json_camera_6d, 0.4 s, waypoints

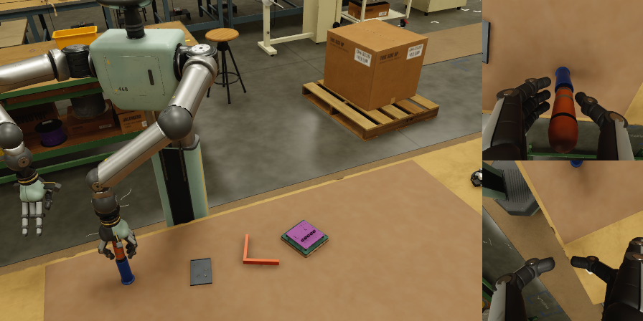R -660 178 1360, 7 80 60, -2 60 -80, 22, tips 0 -20 129, 23 101 131, 0 19 131, -23 101 131. L -410 313 1364, 2 81 58, -92 25 -31, 39, tips 0 29 145, 23 -27 146, 0 -27 147, -23 -28 146. Base. Camera 1190, -5 -81 -59
{"right": {"position": [-0.660, 0.178, 1.360], "rotation": [0.997, -0.041, -0.062, -0.025, 0.604, -0.797], "gripper": 0.022, "thumb": [0.000, -0.020, 0.129], "index": [0.023, 0.101, 0.131], "middle": [0.000, 0.019, 0.131], "ring": [-0.023, 0.101, 0.131]}, "left": {"position": [-0.410, 0.313, 1.364], "rotation": [0.395, 0.529, -0.751, -0.918, 0.250, -0.308], "gripper": 0.039, "thumb": [0.000, 0.029, 0.145], "index": [0.023, -0.027, 0.146], "middle": [0.000, -0.027, 0.147], "ring": [-0.023, -0.028, 0.146]}, "base": [0.000, 0.000, 0.000]}

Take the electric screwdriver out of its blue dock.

{"right": {"position": [-0.661, 0.179, 1.360], "rotation": [0.996, -0.051, -0.071, -0.026, 0.598, -0.801], "gripper": 0.021, "thumb": [0.000, -0.020, 0.129], "index": [0.023, 0.103, 0.129], "middle": [0.000, 0.019, 0.131], "ring": [-0.023, 0.103, 0.129]}, "left": {"position": [-0.410, 0.313, 1.364], "rotation": [0.395, 0.529, -0.751, -0.918, 0.250, -0.307], "gripper": 0.024, "thumb": [0.000, 0.022, 0.145], "index": [0.023, -0.021, 0.146], "middle": [0.000, -0.019, 0.147], "ring": [-0.023, -0.022, 0.146]}, "base": [0.000, 0.000, 0.000]}
